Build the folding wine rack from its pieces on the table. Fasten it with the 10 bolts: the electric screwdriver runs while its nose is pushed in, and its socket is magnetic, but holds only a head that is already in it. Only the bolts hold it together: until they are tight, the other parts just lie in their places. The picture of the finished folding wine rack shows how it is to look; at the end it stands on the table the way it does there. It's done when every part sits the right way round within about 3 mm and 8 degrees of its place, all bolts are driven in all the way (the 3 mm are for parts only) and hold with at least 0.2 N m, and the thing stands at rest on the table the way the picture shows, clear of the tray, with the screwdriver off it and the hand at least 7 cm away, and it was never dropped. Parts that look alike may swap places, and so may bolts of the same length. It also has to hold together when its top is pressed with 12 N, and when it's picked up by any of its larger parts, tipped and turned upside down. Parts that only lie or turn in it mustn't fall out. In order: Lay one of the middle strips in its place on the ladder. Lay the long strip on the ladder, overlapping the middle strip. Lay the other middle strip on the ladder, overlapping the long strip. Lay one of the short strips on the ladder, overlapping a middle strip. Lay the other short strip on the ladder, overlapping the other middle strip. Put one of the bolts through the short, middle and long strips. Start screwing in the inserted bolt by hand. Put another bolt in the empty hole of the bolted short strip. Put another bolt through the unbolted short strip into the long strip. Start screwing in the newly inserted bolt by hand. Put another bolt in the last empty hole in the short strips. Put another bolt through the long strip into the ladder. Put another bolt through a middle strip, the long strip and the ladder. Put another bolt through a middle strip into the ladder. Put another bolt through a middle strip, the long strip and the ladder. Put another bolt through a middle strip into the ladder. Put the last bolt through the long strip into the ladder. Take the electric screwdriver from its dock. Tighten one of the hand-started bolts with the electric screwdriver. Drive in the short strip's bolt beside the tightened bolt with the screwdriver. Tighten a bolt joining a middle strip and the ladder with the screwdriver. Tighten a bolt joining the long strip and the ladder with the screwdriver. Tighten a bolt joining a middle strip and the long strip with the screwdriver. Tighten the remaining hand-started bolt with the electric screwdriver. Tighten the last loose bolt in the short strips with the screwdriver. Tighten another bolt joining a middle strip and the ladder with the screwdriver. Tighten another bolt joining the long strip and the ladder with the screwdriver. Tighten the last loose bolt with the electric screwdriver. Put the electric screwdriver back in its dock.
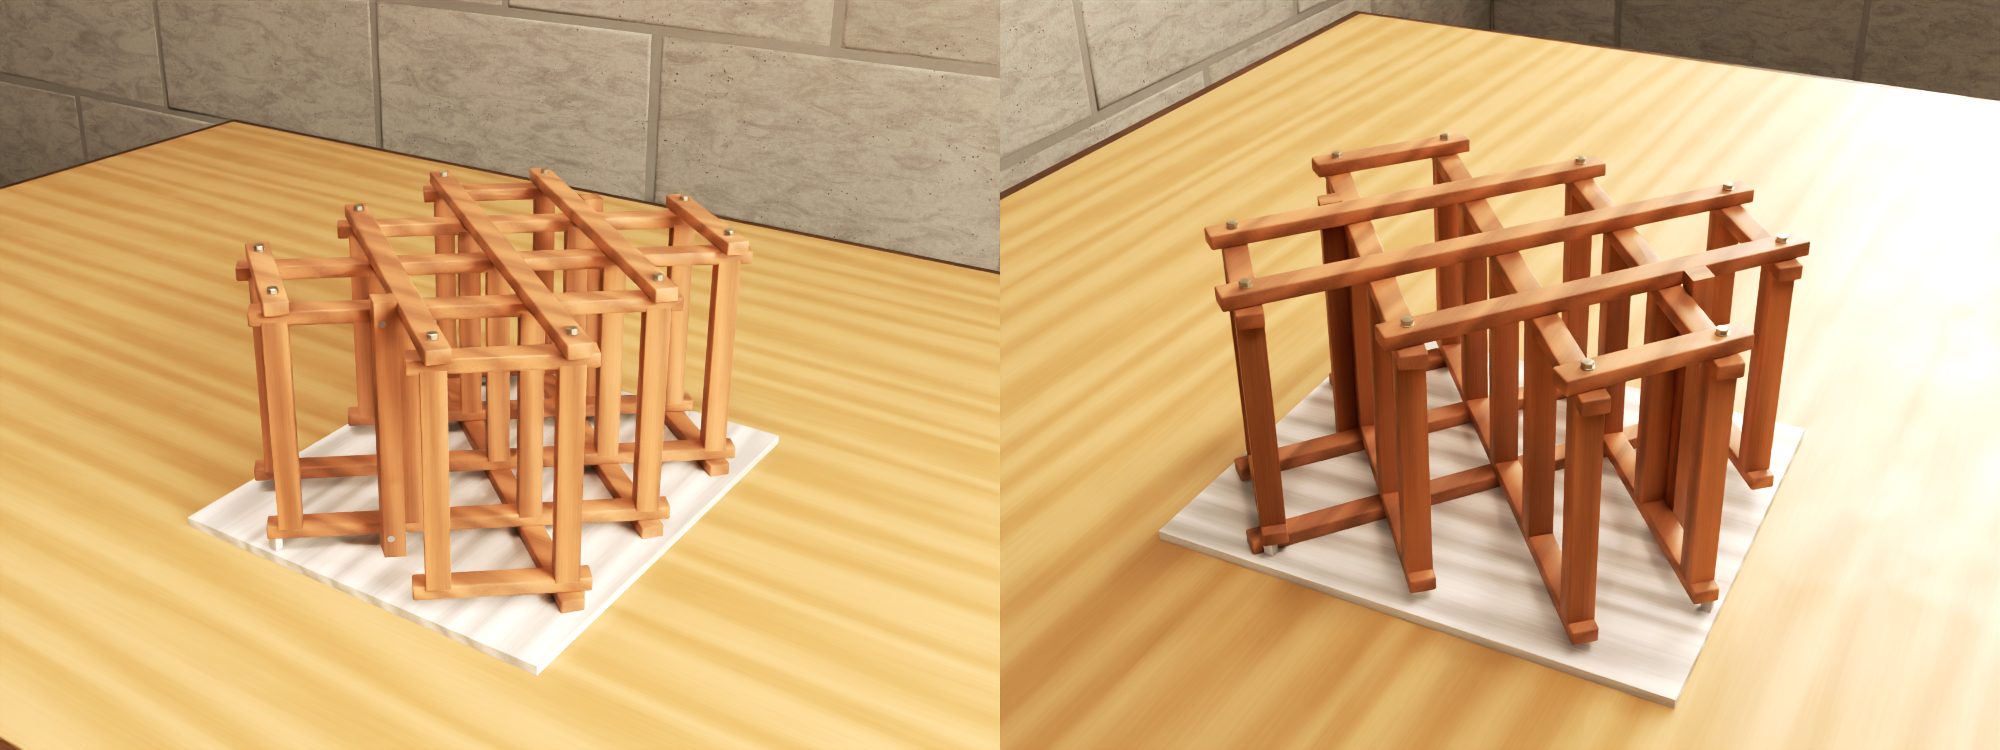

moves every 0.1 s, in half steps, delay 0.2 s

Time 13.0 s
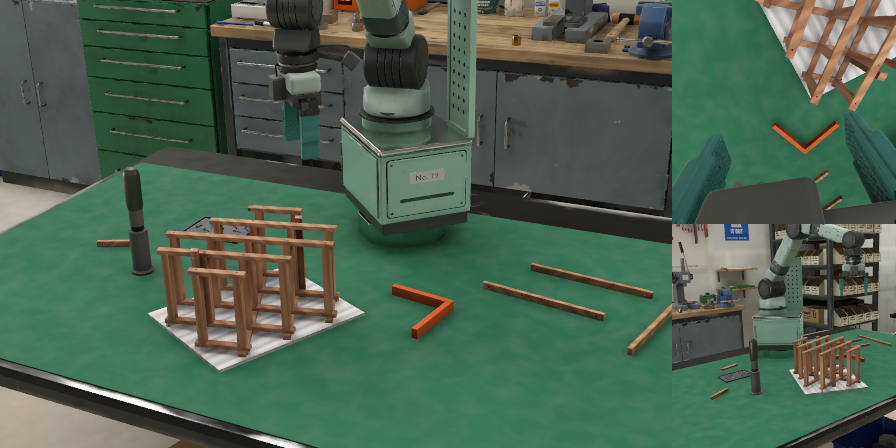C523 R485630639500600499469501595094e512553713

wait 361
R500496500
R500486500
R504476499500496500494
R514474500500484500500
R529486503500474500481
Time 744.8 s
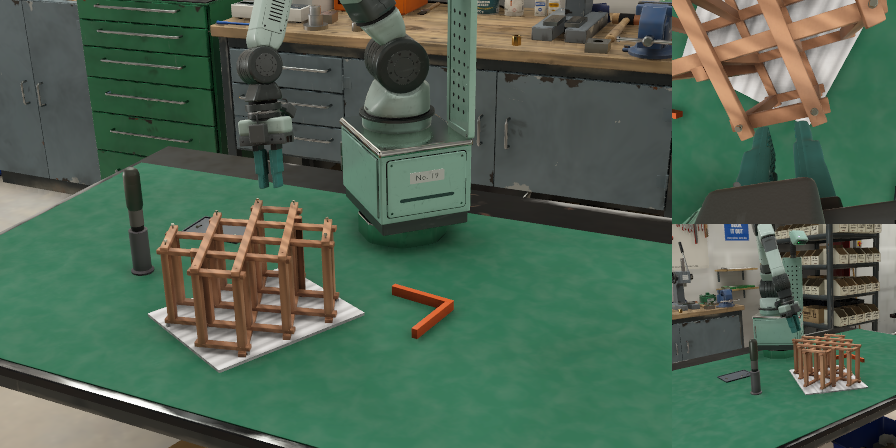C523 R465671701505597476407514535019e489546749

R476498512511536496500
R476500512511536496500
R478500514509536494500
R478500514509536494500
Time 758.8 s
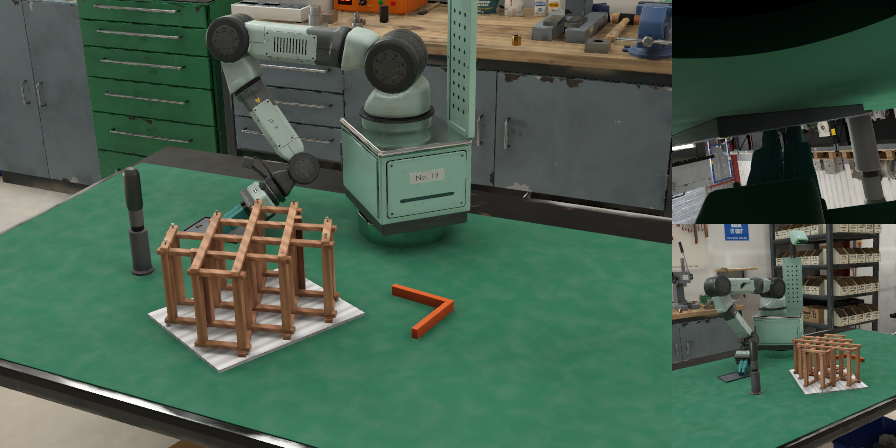C523 R430717757418550473531500405006e443617790

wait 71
R500494500
R500482502
R502470500502492498500
R501458496503482495500
R503452493505472493500
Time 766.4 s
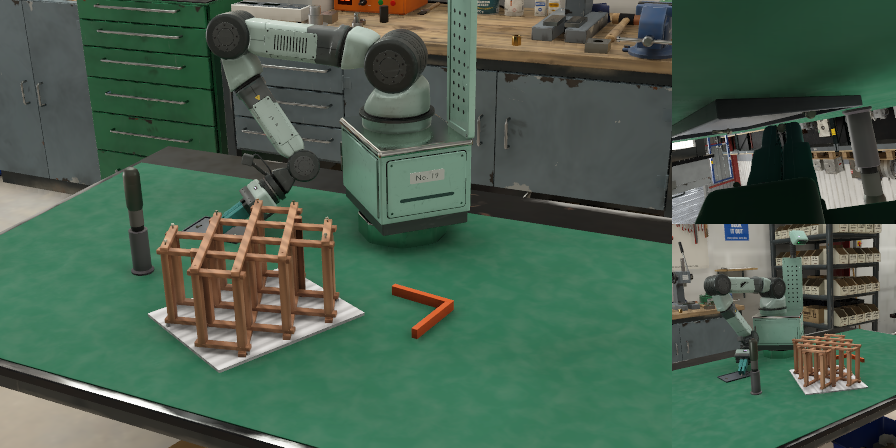C523 R430714757418551472532500405006e443612790

R503446495507466491500
R505444493507464491500
R505444491507464493500
R506448489509462492500
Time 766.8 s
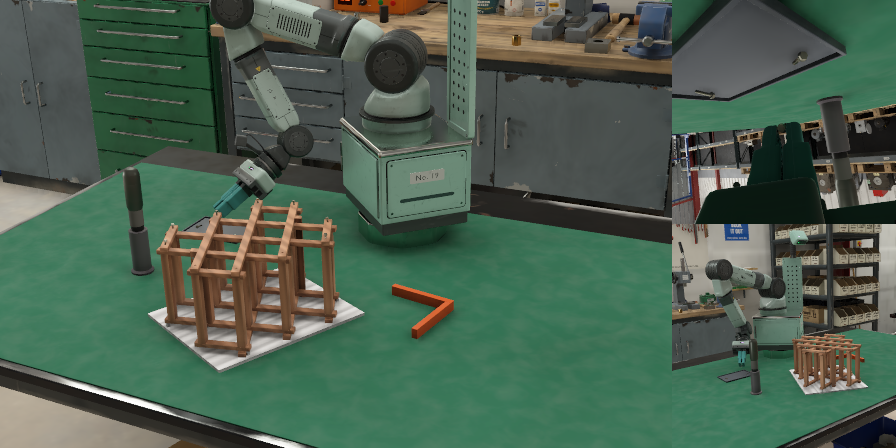C523 R431703756429556457553501415006e448592788

R508452488509462492500
R508454486509462492500
R507456483509462492500
R509462480511462494500
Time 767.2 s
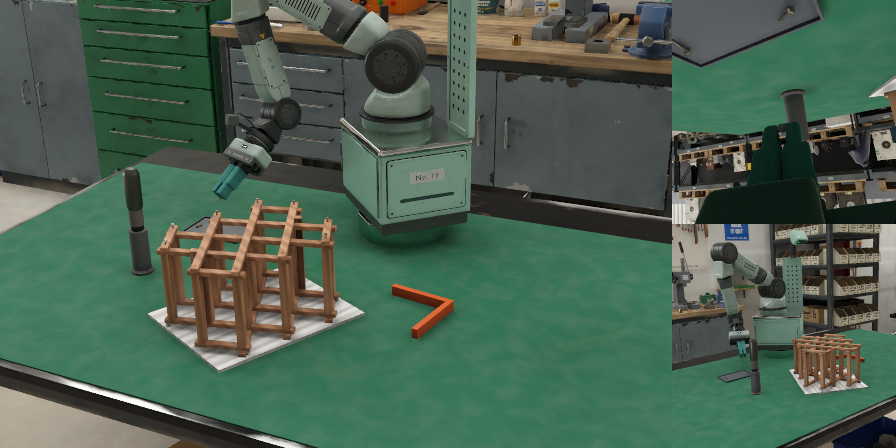C523 R433693753446563444574503432006e457575785

R508466478511462494500
R508468476511464496500
R510472474510464496500
R511474470510462496500
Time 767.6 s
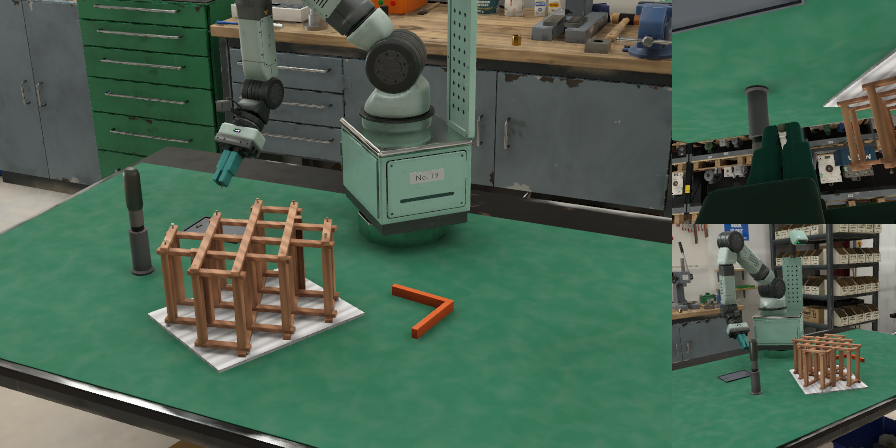C523 R434685749464569438589504454006e465564780

R511476470511462496500
R511480468512462498500
R511484468512462498500
R510488466512462500500
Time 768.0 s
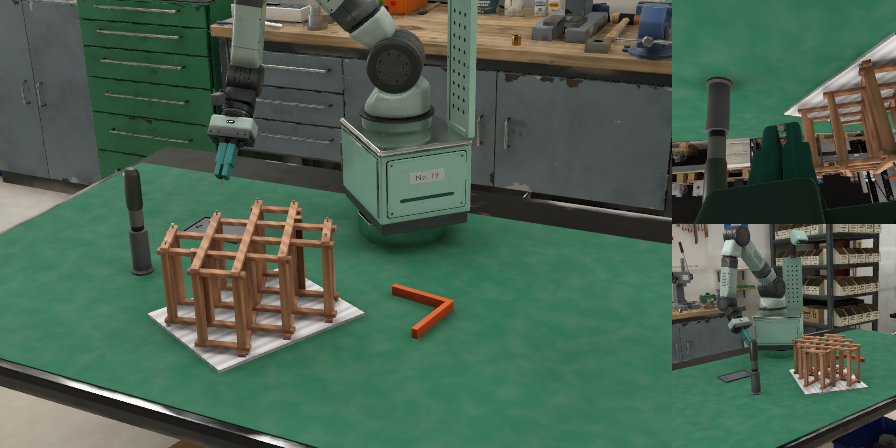C523 R437680743483575436598505480006e470558774

R510488466510464500500
R510488464510464500500
R510488464511462502500
R510488464511462502500
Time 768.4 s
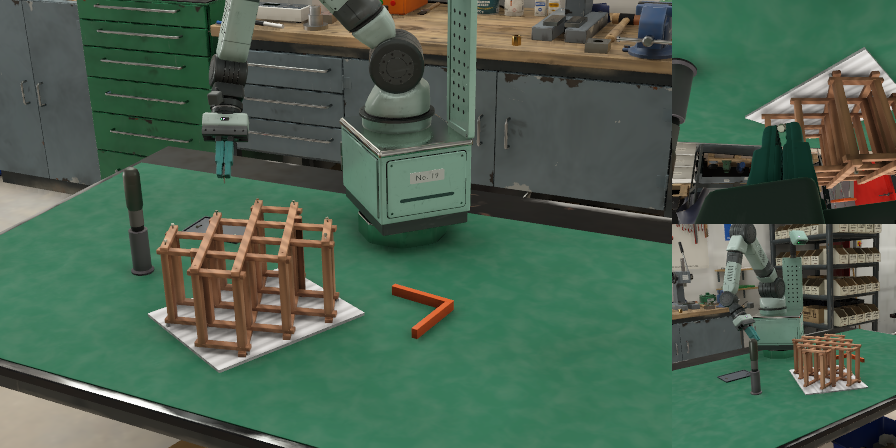C523 R439678736500580440600506508006e471556766

R510490466511464502500
R512490465511464504500
R512490465511462506500
R510492464509462507500
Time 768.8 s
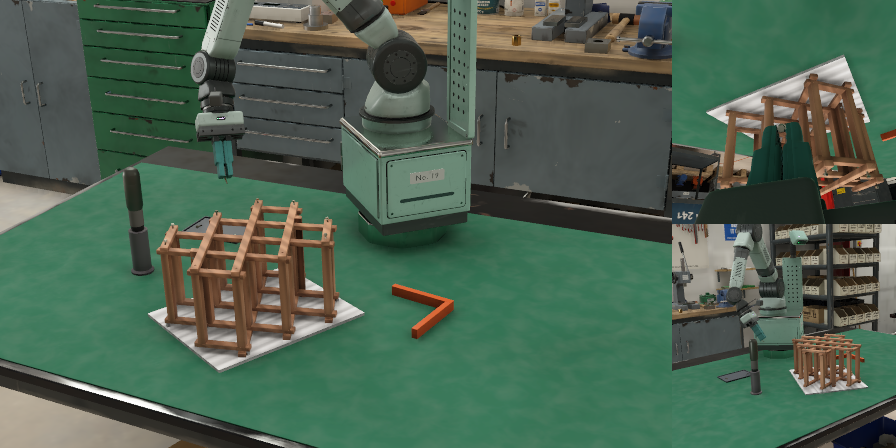C523 R441675728513585449594507534006e473555758

R510492464509462507500
R510492464509464507500
R510490466507464507500
R510492466507464507500
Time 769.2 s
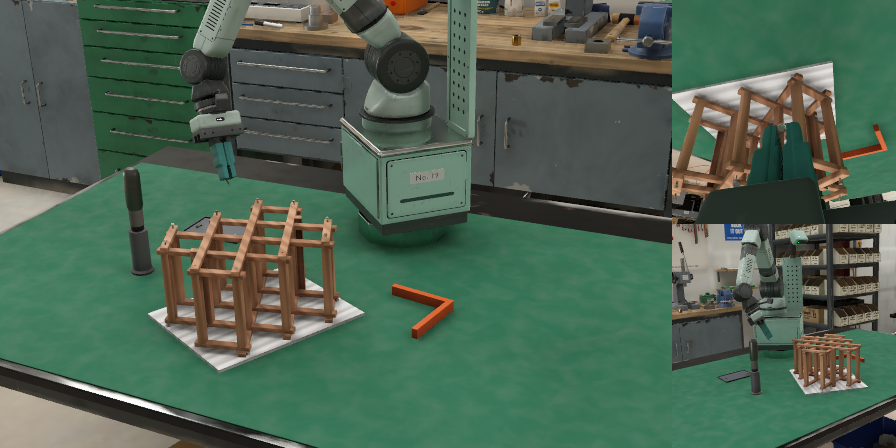C523 R443674721521589460580508559006e476554751

R510492466508462509500
R508492466506462511500
R508492466506462511500
R508494466506464509500
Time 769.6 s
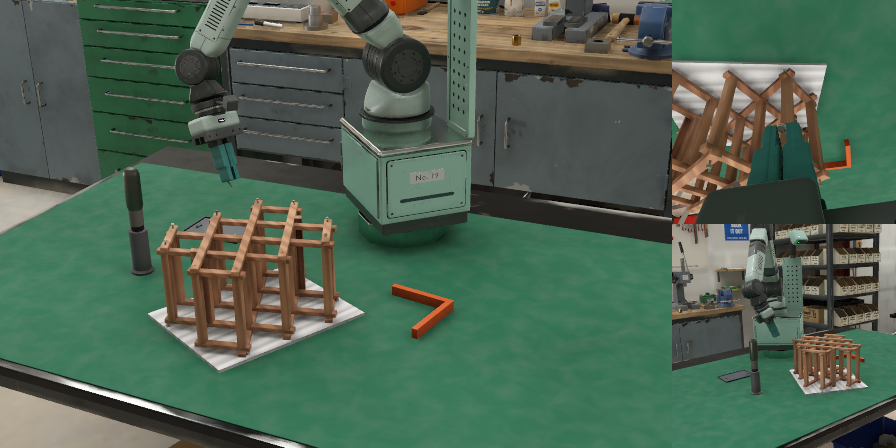C523 R445672714525592471561509579006e479553745

R508496466504464510500
R510496466504462511500
R510494464504464511500
R510494464502464512500
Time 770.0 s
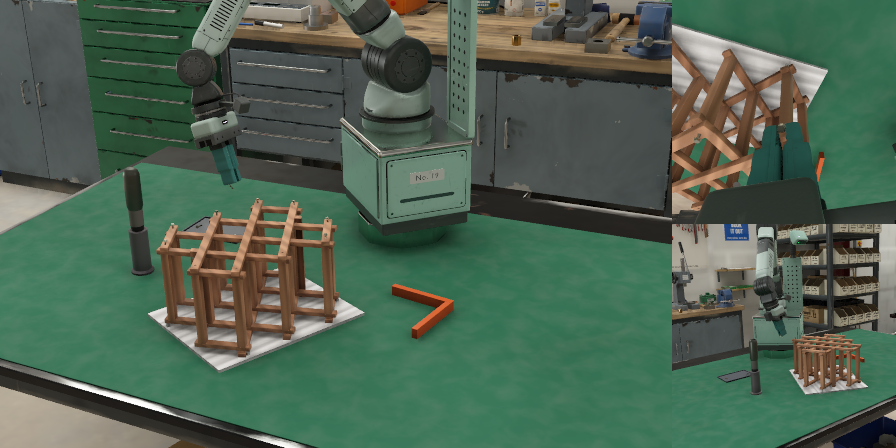C523 R447671708525595479540509591006e481553741

R510494464500462510500
R510494464500462510500
R510494464500464510500
R510496464500464512500
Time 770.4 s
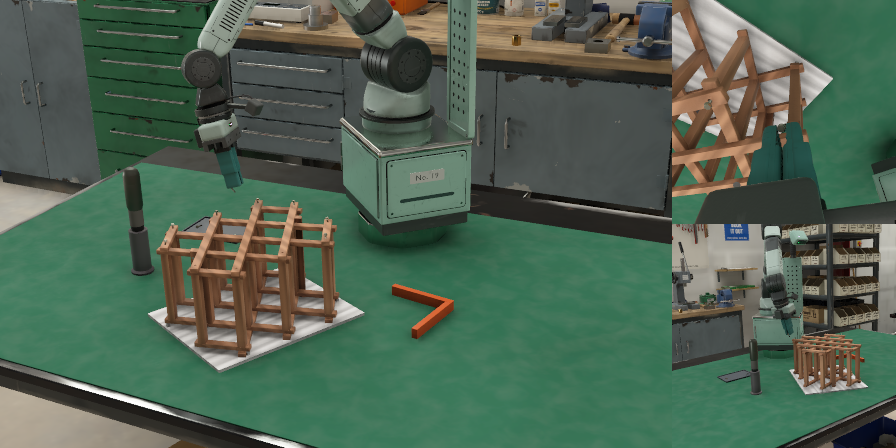C523 R449669699521597487510511599006e484553735

R510496464498462513500
R510496462496462511500
R510496462496464511500
R510496466496464511500
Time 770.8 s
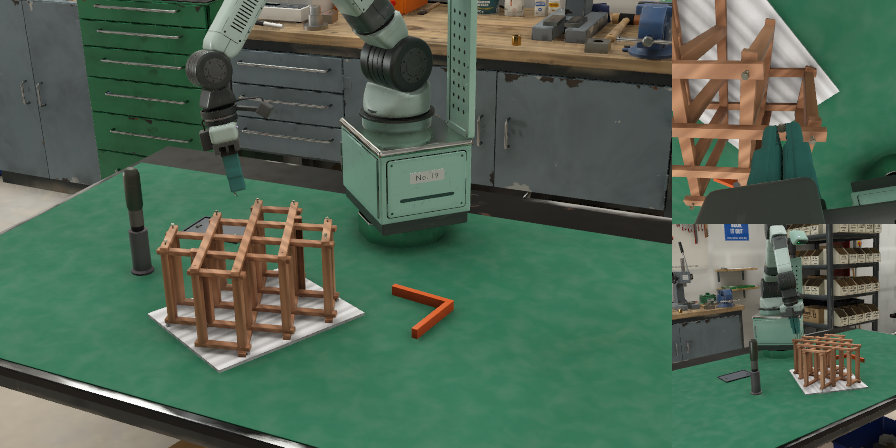C523 R451668691516598491482512598006e487553732

R512496465496464511500
R512496463493464509500
R512496463493464509500
R514498463493462509500
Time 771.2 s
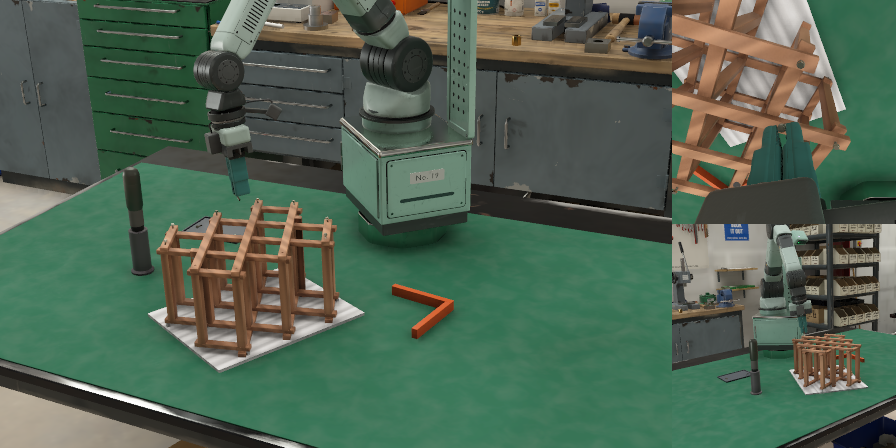C523 R453668685511599492460512591006e488553730

R514498463492464510500
R514498461491464508500
R514498461491462508500
R516498461491462506500
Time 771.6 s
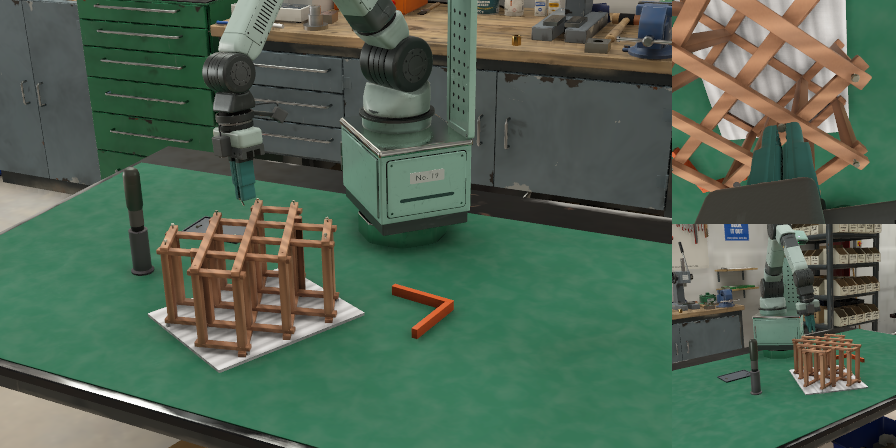C523 R457667676506599488434513574006e489553729

R518498460491462506500
R518498460489464506500
R518500460489464504500
R518500462488462502500
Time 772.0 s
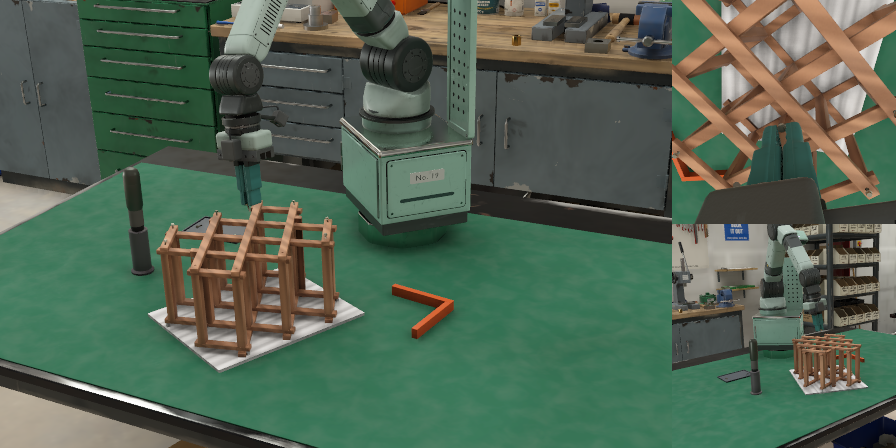C523 R460667668506599484417514554006e489553728

R518500462488462502500
R518500462488464502500
R520502464488464502500
R520502464488462502500
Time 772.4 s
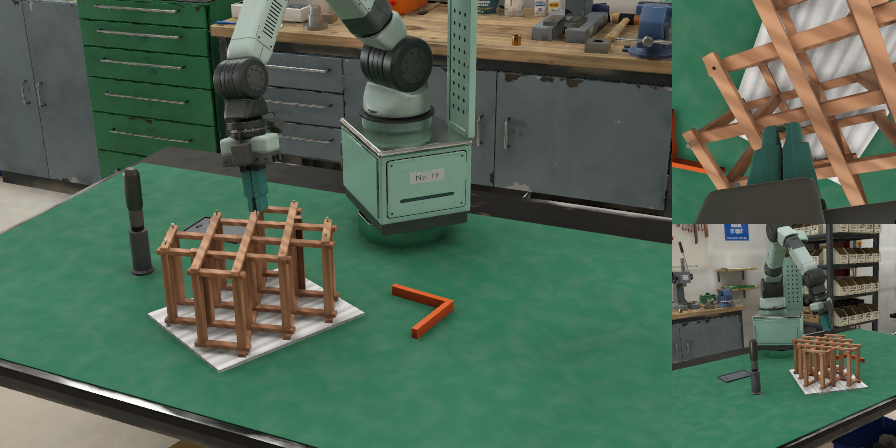C523 R464667660509597477405515526006e485556728

R520502462488462502500
R518500464488464500500
R521502466488464500500
R521502466488462500500
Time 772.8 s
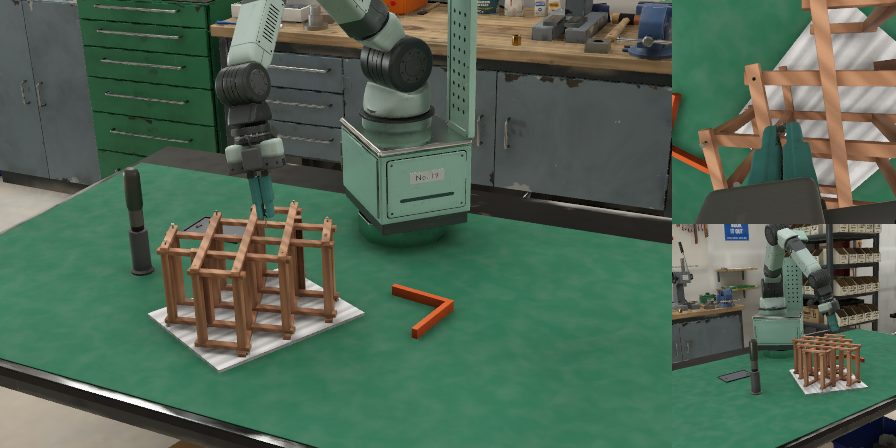C523 R468667652515595473401515498006e481559727

R521504466488462500500
R517504469488466500500
R514506475490470500500
R509512484494478499500
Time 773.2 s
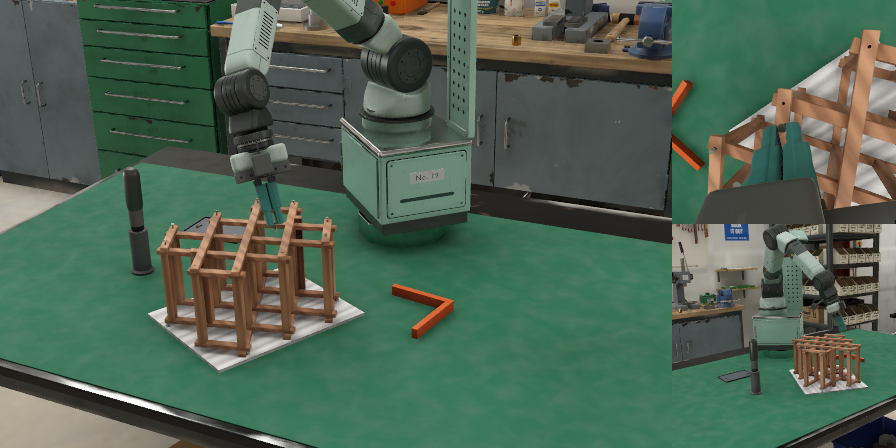C523 R472668645522593470405513471006e475565726

R507518493496488499500
R502516498
R500510500
hold
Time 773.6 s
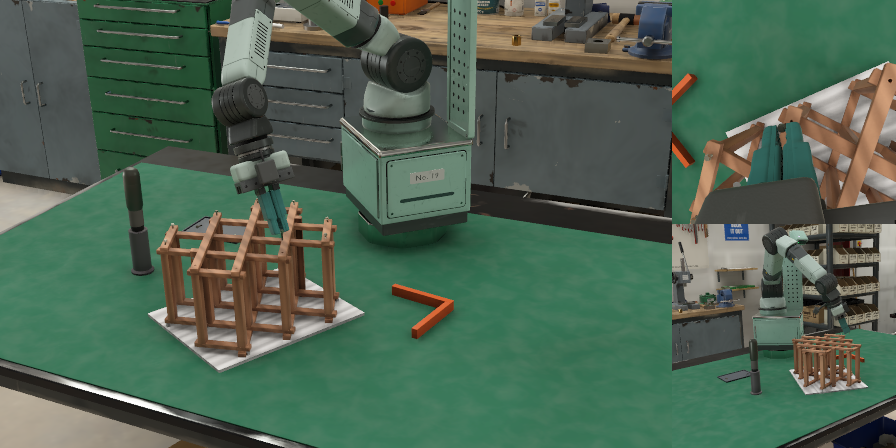C523 R474671643526591469409513460006e472568725

hold
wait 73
R500502500
R500512500500502500500
R498520500500504500500
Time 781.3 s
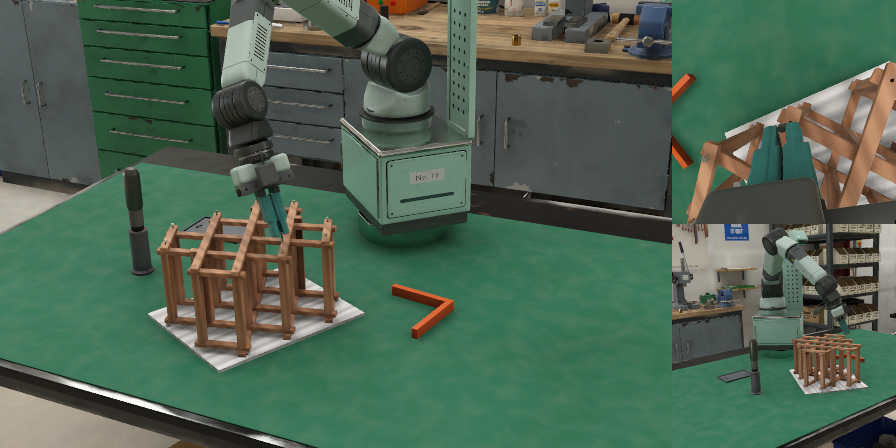C523 R474671643526591469409513461006e472569725

R498520500500504500500
R500516500
hold
R500504500
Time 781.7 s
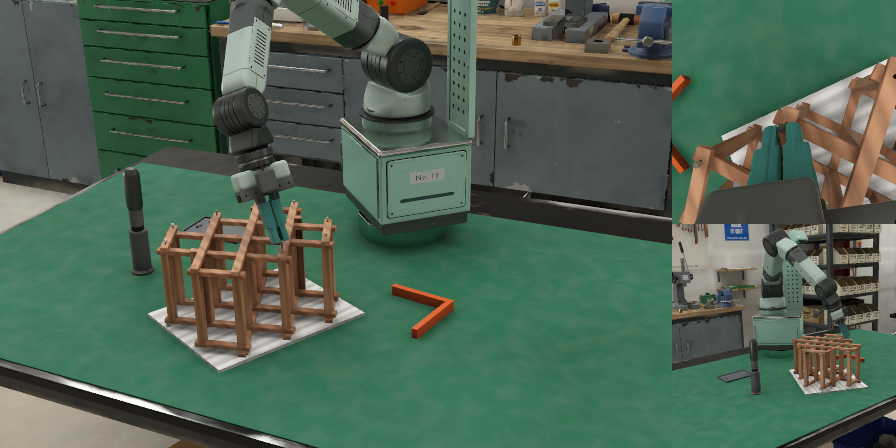C523 R473675643526591469408513463006e471570724

hold
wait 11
R500504500
R500506500
hold
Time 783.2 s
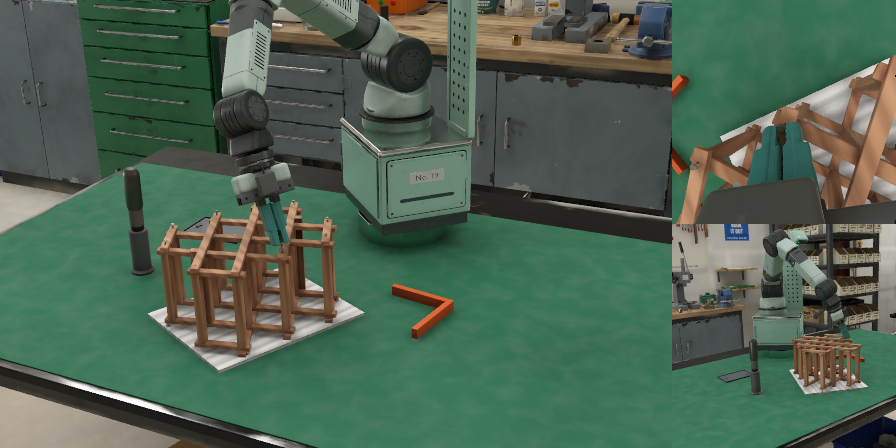C523 R473675643526591469408513463006e471571723

R500502500
R500502500
R500504500
hold
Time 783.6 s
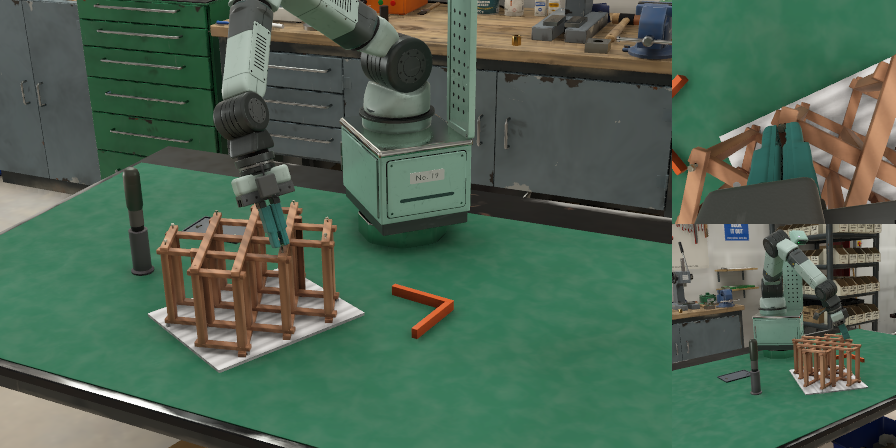C523 R473676643526591469408513463006e470571723

hold
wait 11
R500500500500500500514
R500500500500500500510
hold
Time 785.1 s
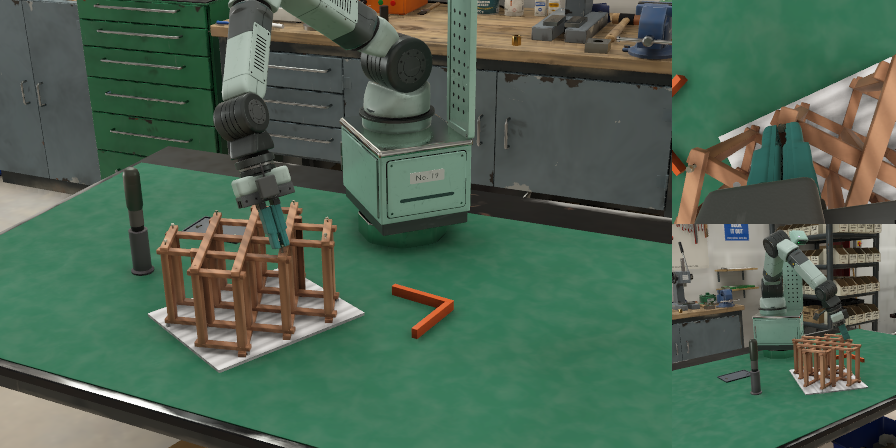C523 R473677643526591469408513463006e470571723

hold
hold
hold
hold
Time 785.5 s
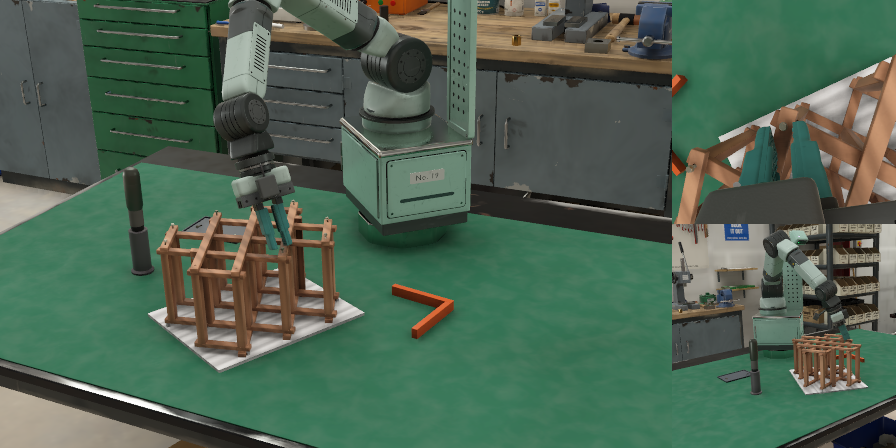C523 R473677643526591469408513463016e470571723

hold
hold
hold
hold
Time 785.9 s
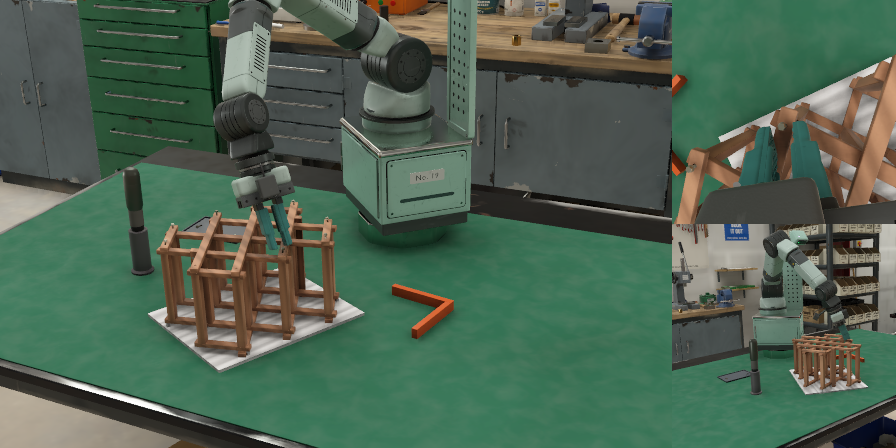C523 R473677643526591469408513463016e470571723

hold
hold
hold
hold
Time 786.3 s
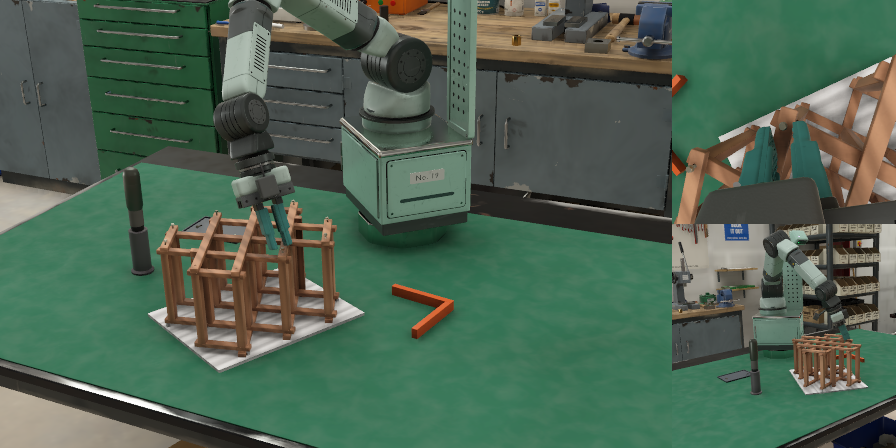C523 R473677643526591469408513463016e470571723

hold
hold
hold
hold
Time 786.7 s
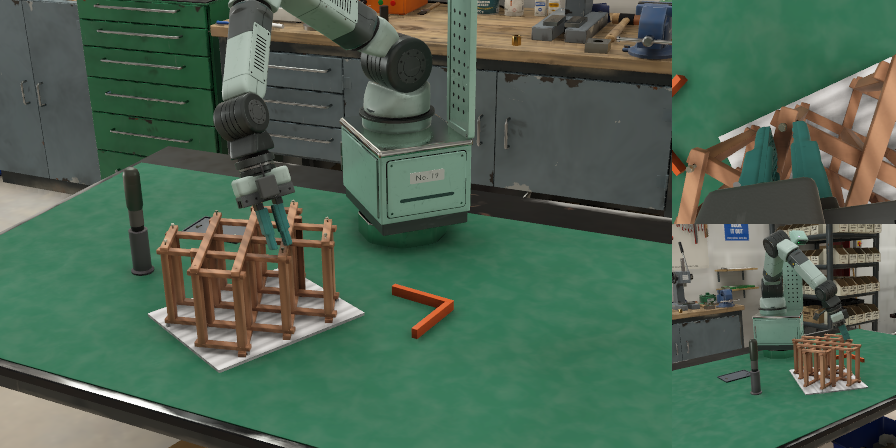C523 R473677643526591469408513463016e470571723

hold
hold
hold
hold
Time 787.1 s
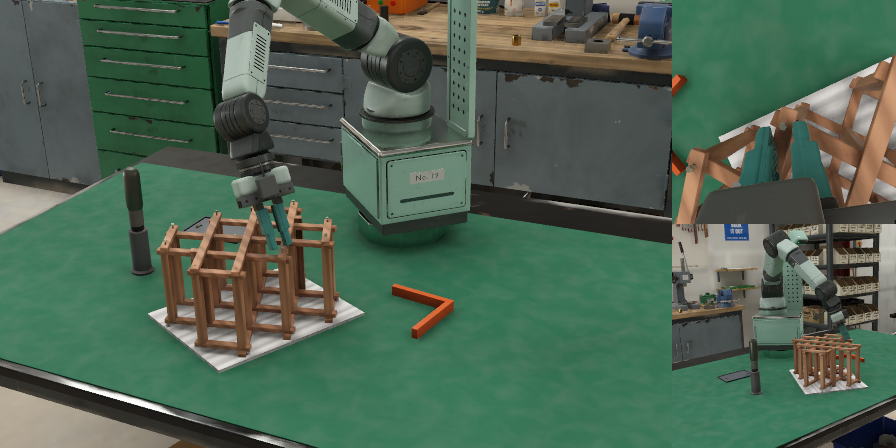C523 R473677643526591469408513463016e470571723

hold
hold
hold
hold
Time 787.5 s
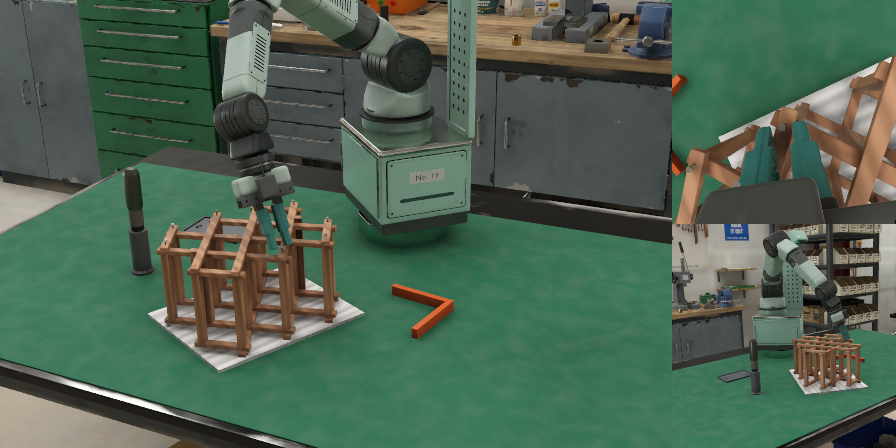C523 R473677643526591469408513463016e470571723

hold
hold
hold
hold
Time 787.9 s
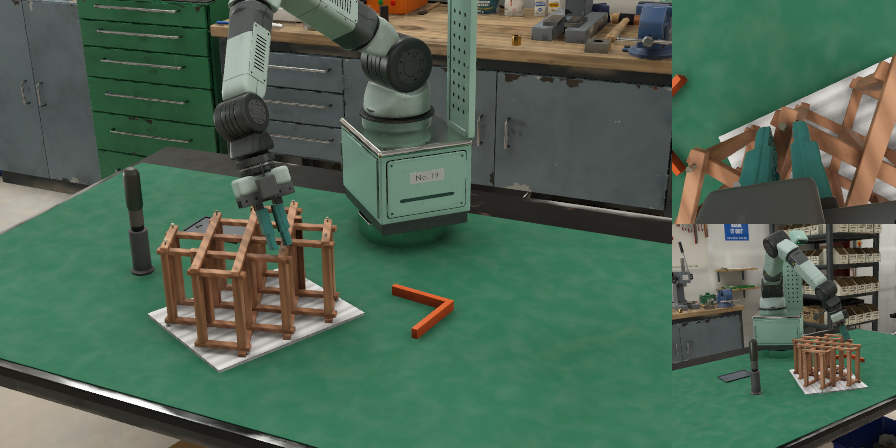C523 R473677643526591469408513463016e470571723

hold
hold
hold
hold
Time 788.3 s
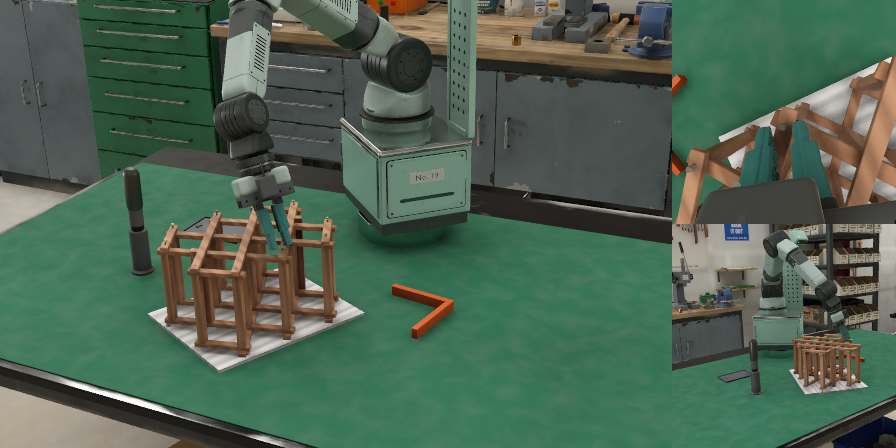C523 R473677643526591469408513463016e470571723

hold
hold
hold
hold
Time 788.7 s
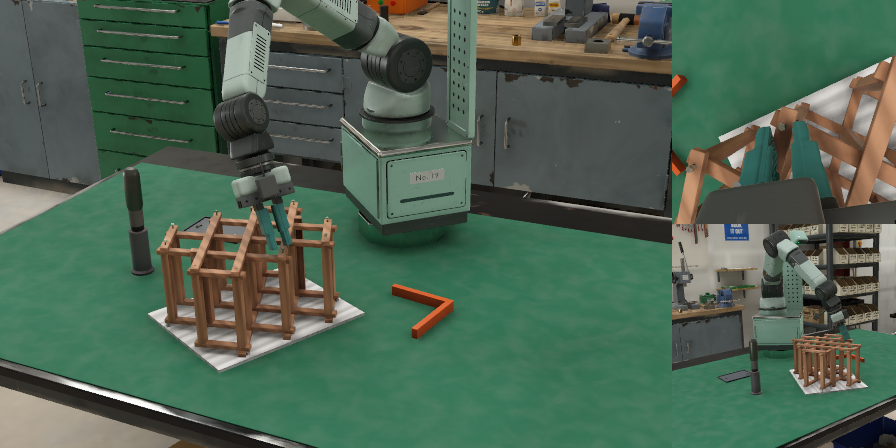C523 R473677643526591469408513463016e470571723

hold
hold
hold
hold
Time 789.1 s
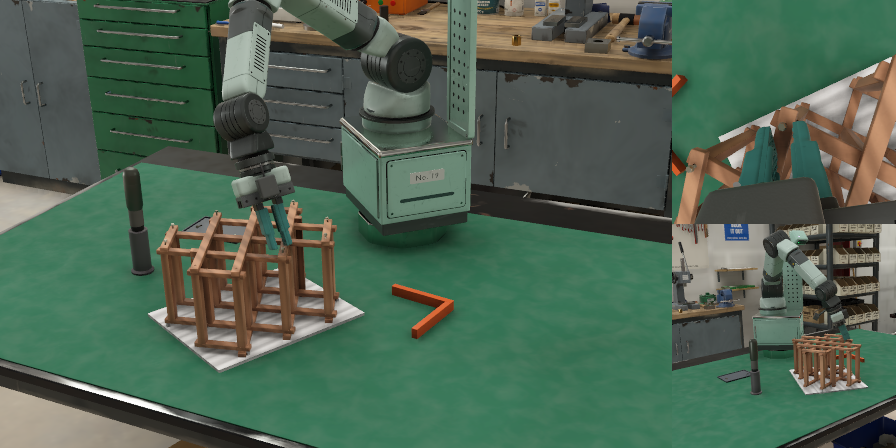C523 R473677643526591469408513463016e470571723

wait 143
R500498500
R500490500
R498478502500502500505
R483470521502508502500
R465470547505514503500
R448476574507518505500
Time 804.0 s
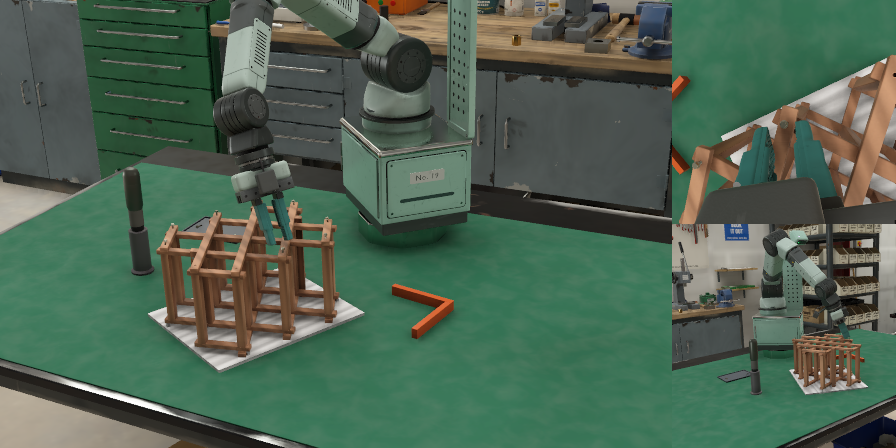C523 R472673644524592468407513465021e471568725

R440486589509520505500
R436494598509520505500
R436496600507520505504
R436500602509520505500
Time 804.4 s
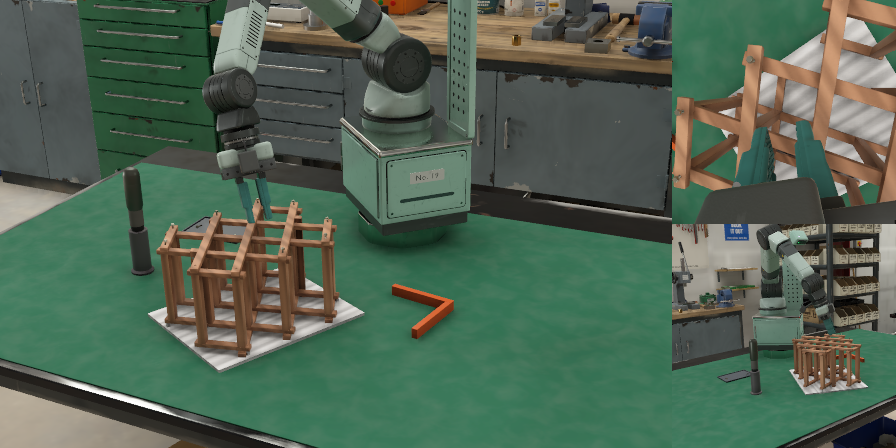C523 R461669662517594471403511478021e473561736

R440502602509520505500
R443504603509520505500
R445506607509520503500
R451508602509518503500
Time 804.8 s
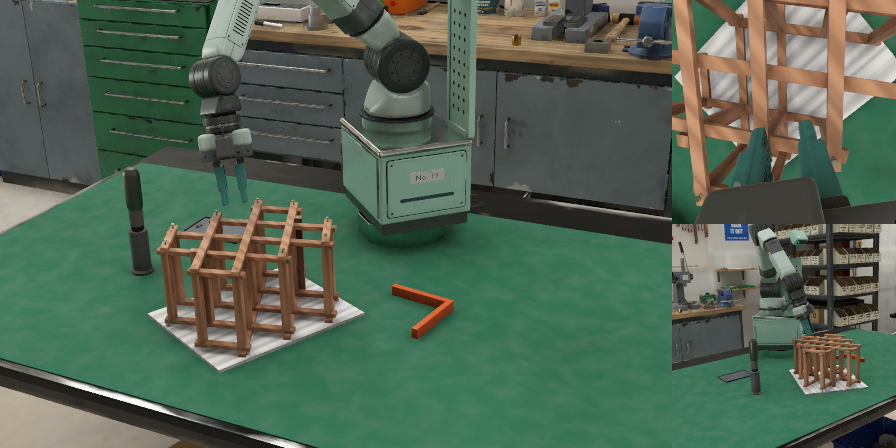C523 R448670683510596474401508494025e474556747

R451510602509520503500
R453512605511520502500
R457514605511520502500
R460516608509518503500
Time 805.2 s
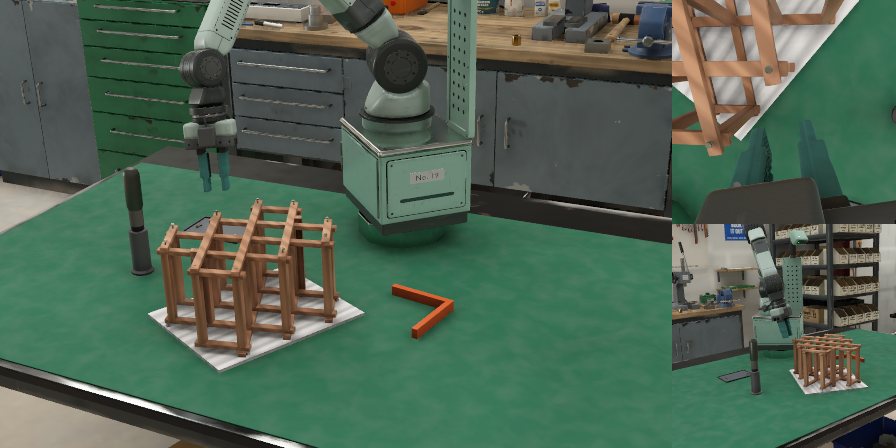C523 R437672705505598479401507508025e474555756

R460516610509518503500
R464520608510520500500
R466524609510520500500
R468526609510520500500
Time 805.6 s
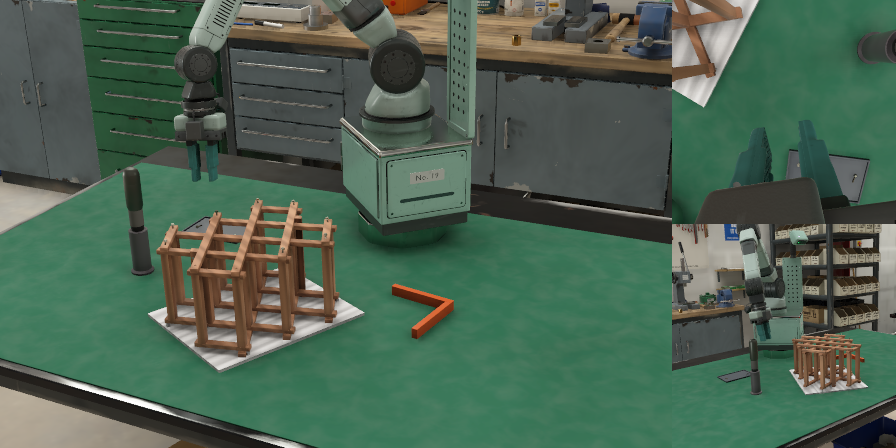C523 R430675725501599484402504520025e474554762

R469528613510520500500
R473532612510520500500
R478538607508518501500
R481552592508518501500
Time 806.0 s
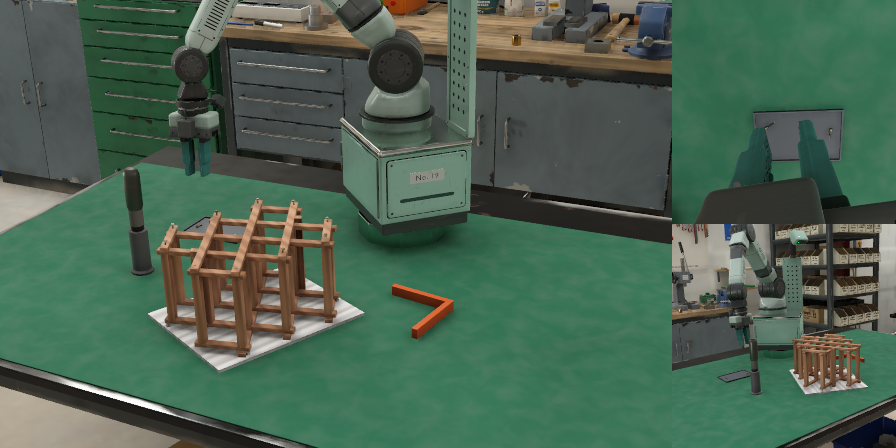C523 R422681751499600491407503537025e470558770

R483570576508516501500
R487584555508514499500
R492588538506512499500
R496588521506510499500
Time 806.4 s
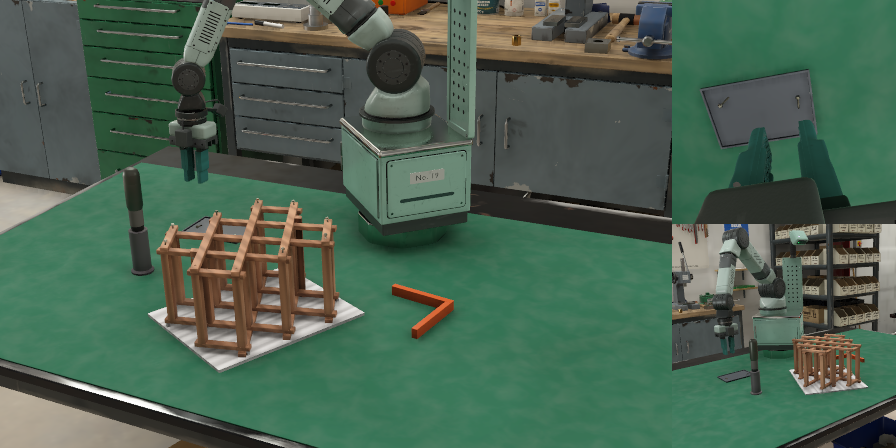C523 R419695767499600497412501547025e461567775

R498584511504508501500
R499562504
R500540500502502500500
R500518500
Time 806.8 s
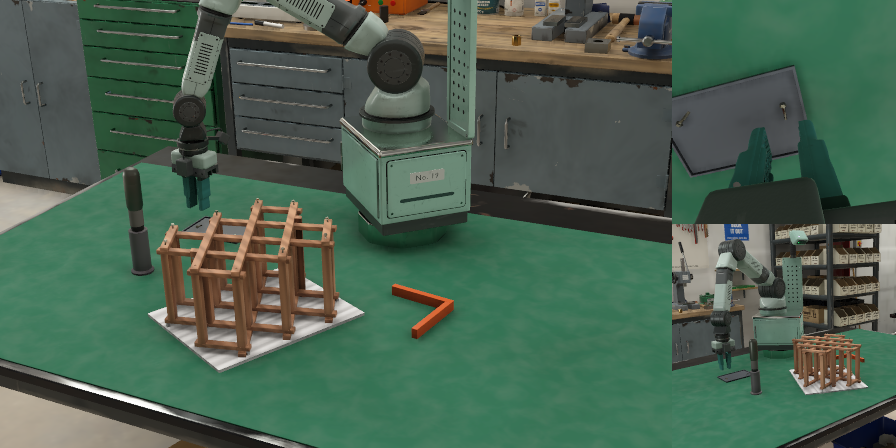C523 R418712770499600499415500552025e452579774

hold
hold
hold
hold
hold
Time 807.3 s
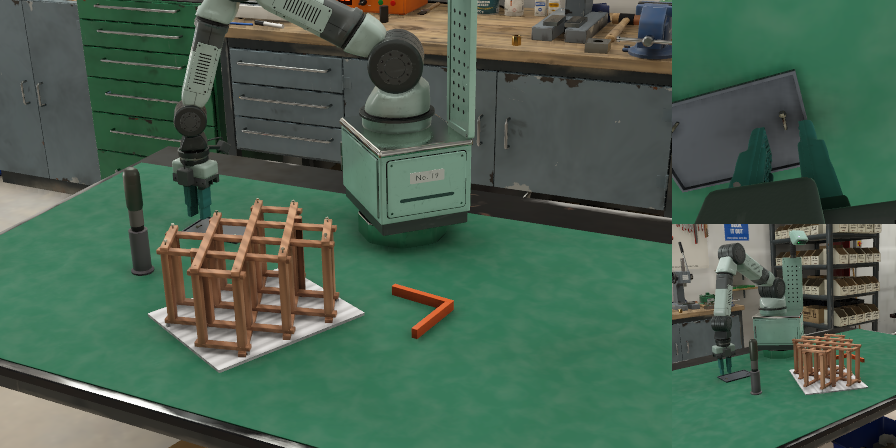C523 R418714770499600500415500552025e451581773

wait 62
R500502500500500500488
R498506498
R497510496
R497510494
R497510494
R497510494
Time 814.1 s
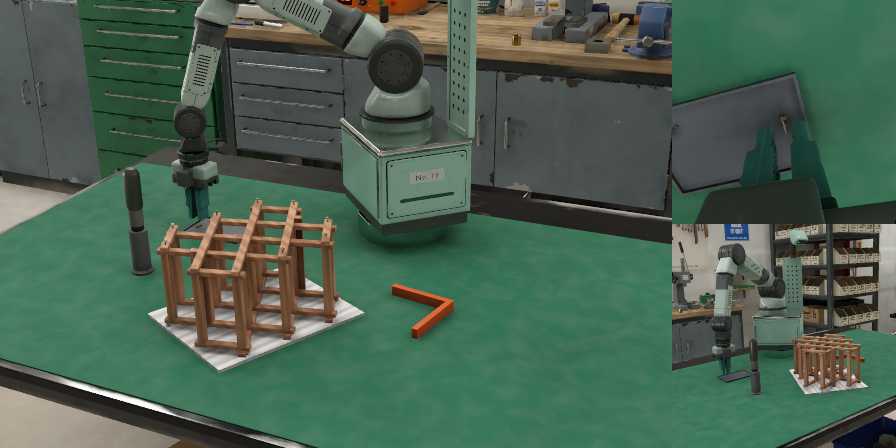C523 R418715770500600500415500552013e450582772

R497512496
R497510496
R497510496
R499512496
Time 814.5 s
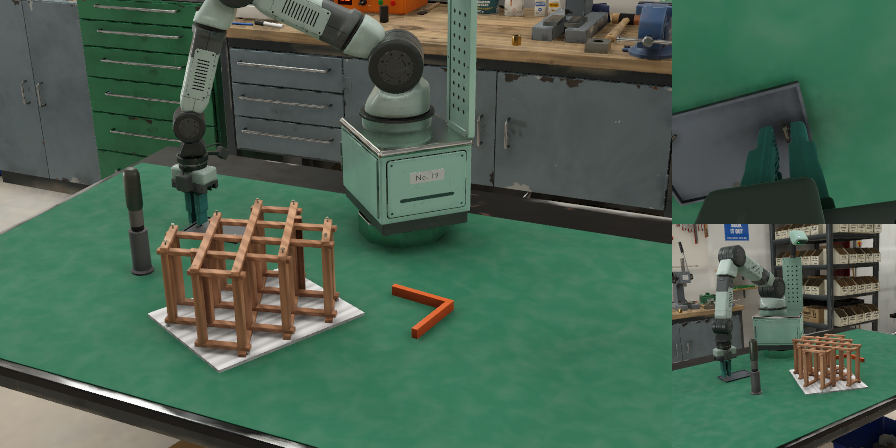C523 R417717769500600500415500552013e450584771

R500512498
R500510500
R500506500
hold
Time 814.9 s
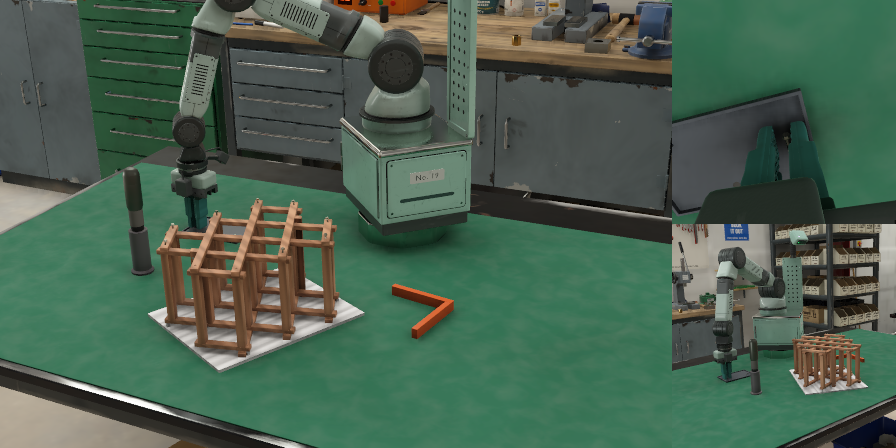C523 R417720768499600500415500552013e448586771

R500500500500500500487
hold
hold
hold
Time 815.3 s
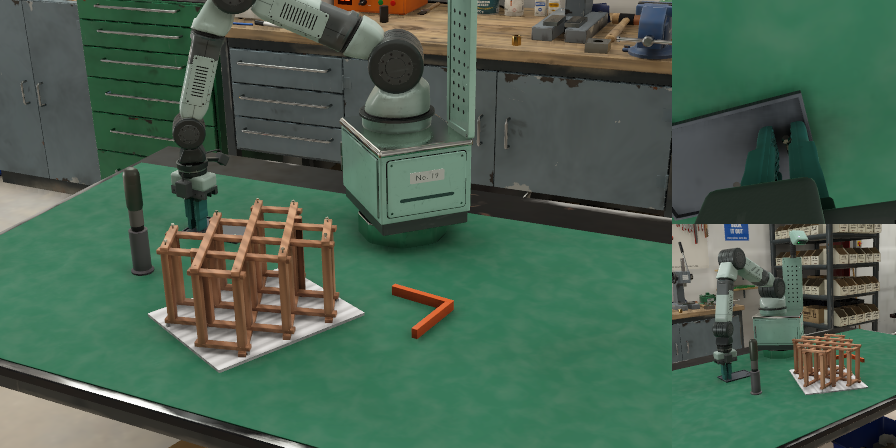C523 R417720768499600500415500552012e448586771

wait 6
Re500502512
hold
hold
hold
